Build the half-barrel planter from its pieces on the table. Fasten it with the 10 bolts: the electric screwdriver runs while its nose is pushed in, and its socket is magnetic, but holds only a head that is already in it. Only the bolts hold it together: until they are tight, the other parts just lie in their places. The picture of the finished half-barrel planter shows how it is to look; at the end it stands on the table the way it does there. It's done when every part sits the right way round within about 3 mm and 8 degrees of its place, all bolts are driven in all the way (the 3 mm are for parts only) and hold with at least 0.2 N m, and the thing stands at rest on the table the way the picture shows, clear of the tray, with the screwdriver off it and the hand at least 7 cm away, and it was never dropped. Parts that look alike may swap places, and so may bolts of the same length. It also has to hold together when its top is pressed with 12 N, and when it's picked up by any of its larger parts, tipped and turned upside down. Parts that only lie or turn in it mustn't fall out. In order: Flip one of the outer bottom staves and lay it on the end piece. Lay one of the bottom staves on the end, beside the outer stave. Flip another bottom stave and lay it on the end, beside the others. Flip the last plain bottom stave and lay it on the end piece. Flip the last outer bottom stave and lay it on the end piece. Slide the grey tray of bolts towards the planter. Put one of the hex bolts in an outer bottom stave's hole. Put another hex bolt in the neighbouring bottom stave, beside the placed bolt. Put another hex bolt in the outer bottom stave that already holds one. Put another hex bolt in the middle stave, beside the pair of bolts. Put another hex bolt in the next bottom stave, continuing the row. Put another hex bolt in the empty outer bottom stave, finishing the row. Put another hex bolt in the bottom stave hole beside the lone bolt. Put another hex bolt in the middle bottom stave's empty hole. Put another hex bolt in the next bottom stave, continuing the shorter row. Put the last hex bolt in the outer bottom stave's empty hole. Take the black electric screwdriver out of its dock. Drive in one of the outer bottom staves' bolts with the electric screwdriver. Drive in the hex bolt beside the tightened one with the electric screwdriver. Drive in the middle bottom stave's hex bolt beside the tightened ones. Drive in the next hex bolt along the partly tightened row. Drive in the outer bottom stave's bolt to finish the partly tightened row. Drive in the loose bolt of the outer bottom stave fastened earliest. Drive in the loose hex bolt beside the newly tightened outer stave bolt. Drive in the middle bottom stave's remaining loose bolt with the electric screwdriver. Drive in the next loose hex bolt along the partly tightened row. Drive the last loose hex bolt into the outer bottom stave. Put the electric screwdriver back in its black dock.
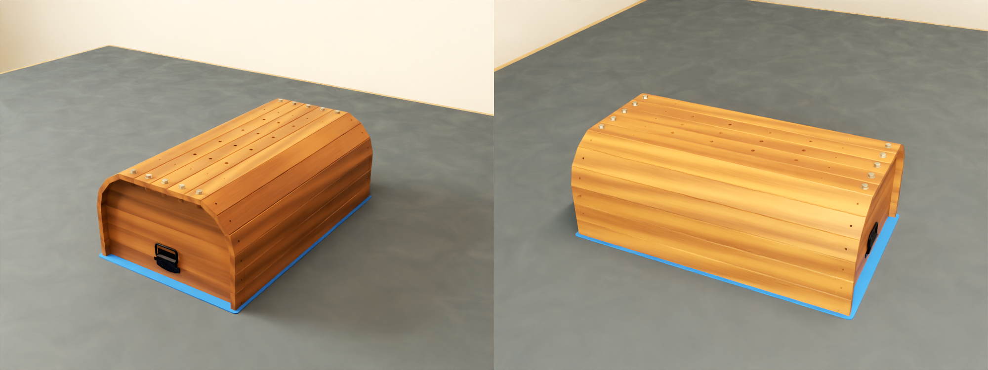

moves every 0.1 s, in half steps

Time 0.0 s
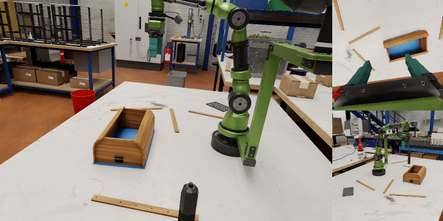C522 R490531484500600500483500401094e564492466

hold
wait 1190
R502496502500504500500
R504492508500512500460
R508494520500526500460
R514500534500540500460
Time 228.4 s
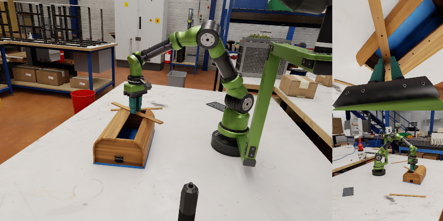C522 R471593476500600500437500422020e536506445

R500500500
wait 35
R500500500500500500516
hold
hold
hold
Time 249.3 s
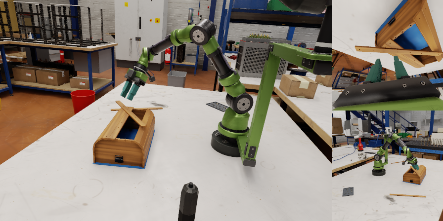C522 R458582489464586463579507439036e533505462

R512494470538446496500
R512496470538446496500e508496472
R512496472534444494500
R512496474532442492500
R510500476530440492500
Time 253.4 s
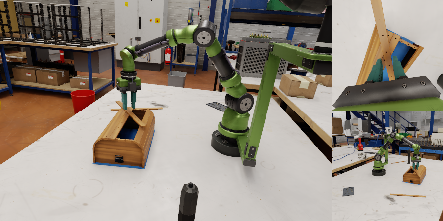C522 R464589476501600500586499552030e533506452

R500526498
R502516500
R500506500
hold
hold
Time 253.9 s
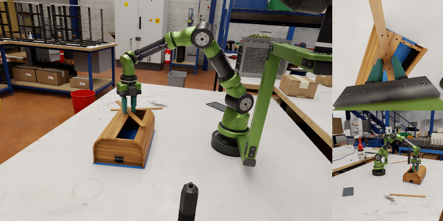C522 R464593475501600500586499552030e532507452

R500500500500500500470
hold
hold
hold
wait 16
R500498498500502500500
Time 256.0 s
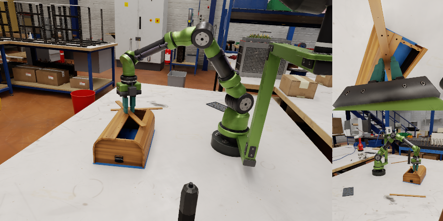C522 R464593475501600500586499552020e532507452

R502494496500504500500
R502488490500510500500
R504482476500524500500
R508480458500538500500
R510486440500550500500
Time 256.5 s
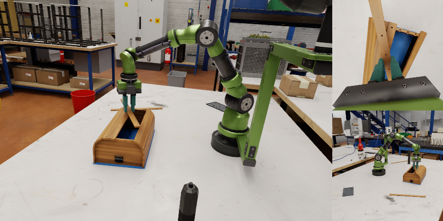C522 R465589468500600500595500531020e535505449

R510496430500556500500
R510506436500550500500
R508514452498540500500
R506516472498526500500
R502510488500512500500
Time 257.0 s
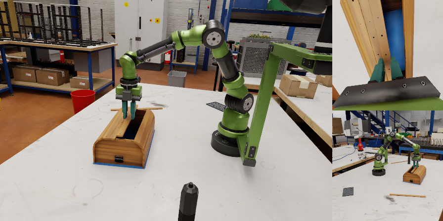C522 R467592455500600500600500494020e538505441

R500504496500504500500
hold
hold
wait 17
R500504502
R500506502
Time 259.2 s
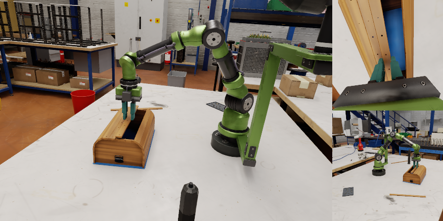C522 R467592455500600500600500494020e538505441

R500508502
R500508502
R500506500
R498504500
hold
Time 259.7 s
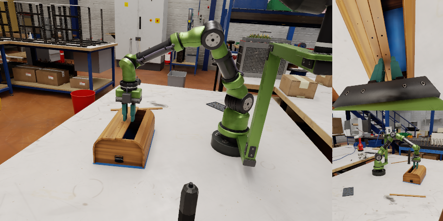C522 R467594455500600499600500493020e537506441

R498500500500500500515
R498500500500500500507
hold
hold
hold
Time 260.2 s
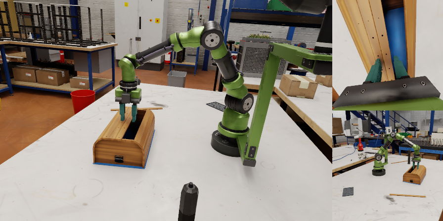C522 R467594455500600499600500494033e537506441

hold
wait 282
R500498500
R502490500
R502480494500502500500
R504468482500506500500
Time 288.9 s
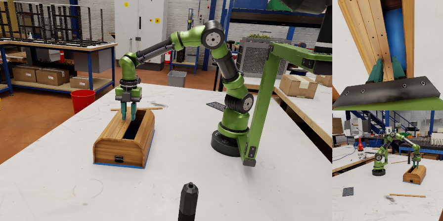C522 R467592455500600500600500493027e538505441

R510460468500508500517
R518462446500512500500e530488482
R524470428500516498500
R530482414500516498500e532486494
R534490406500514500500e530482510
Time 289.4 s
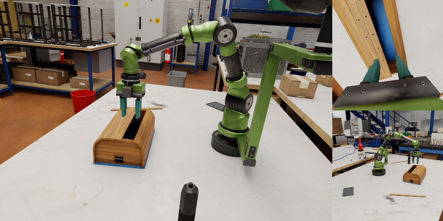C522 R472583439500600500598499481044e546502438

R540494402500514500500e528484512
R546498402500514500500e522488508
R548502406500512500500e518490508
R550502410500510500500e512492506
R554502412500510500500e508496504
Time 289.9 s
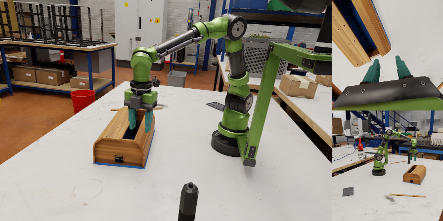C522 R484583412500600500595500470044e552498440

R556504412500510498500e506498502
R558506416498510498500e502500498
R560508418498510500500e502502494
R562510418500510500500e498504490
R564512420500510500500e492508486
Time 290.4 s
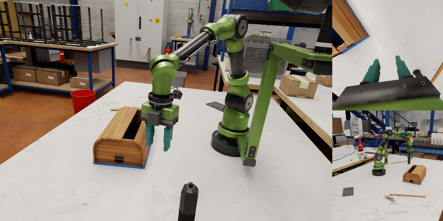C522 R501585389500600500592500461044e553499439

R564510422500510500500
R568510422498508500500e492510480
R572512424498508500500e488514480
R570516428500510500500e486516476
R574520432500510498500e484520470
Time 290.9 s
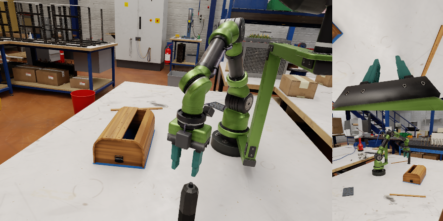C522 R520588367500600500588500453044e550502433

R578522434498510498500e482522470
R580522436498510500500e482526468
R580524440500510500500e484530462
R580528446500510500500e484534460
R580530448498512500500e484538458
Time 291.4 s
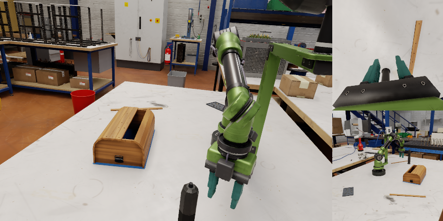C522 R541595350500600500583500445044e546510423

R582534450498514500500e486544454
R578540452500514500500e490552448
R572548456500512500500e490558446
R560554464500510500500e490562452
R546556474498508500500e488558462
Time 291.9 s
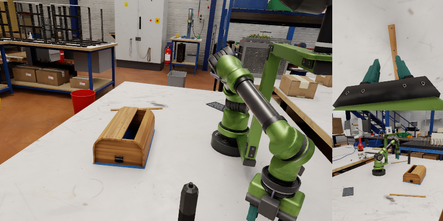C522 R561607338500600501576501435044e543525409

R530550484498506498500e486548474
R516536492e488534486
R506520498500500500500
hold
hold
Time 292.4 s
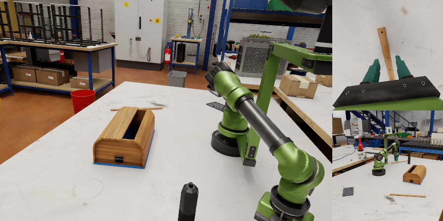C522 R566615336500600500575500433044e541532405

R500500500
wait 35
R500500500500500500486
R500506500e492510498
R502514500
R500524502e486522496
R500530502e482530496
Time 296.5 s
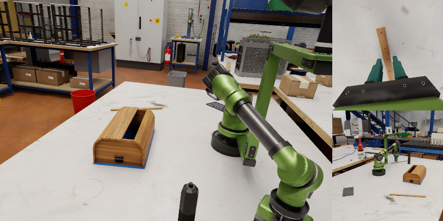C522 R566618336500600500575500433030e539535404

R500526500
R500514500e490520498
hold
R498502500
R500500498500500500470
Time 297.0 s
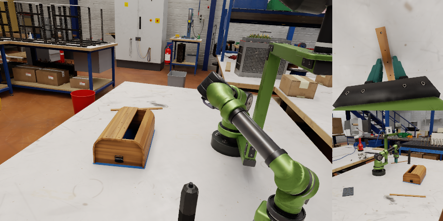C522 R566622336500600500575500433030e536540404

hold
hold
hold
hold
hold
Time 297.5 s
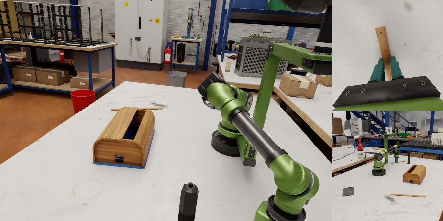C522 R566622336500600500575500433020e537540404

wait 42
R500498500
R500490500
R496478504498496500500
R492462510498488500500
R482448520496478502500
